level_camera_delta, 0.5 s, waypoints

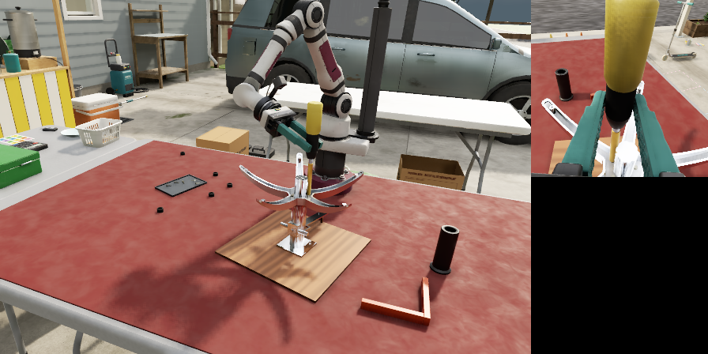R 115 280 831, 66 32 -68, -72 0 -69, 29. Camera 557, 1 40 92, 100 -3 0

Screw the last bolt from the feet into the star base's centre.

R500510500500500500471
